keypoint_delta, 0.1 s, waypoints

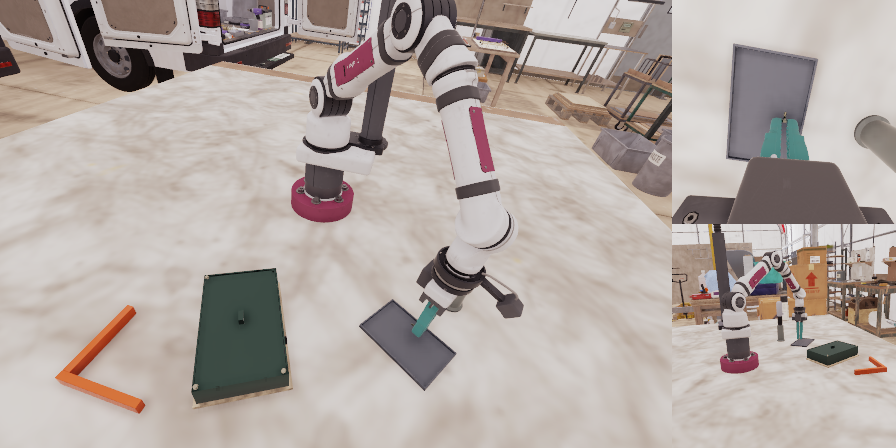R 198 466 316, -5 100 5, 69 0 72, 6. Camera 1258, 6 62 78, 99 -10 0

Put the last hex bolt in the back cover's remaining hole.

R492498502504500504496500495
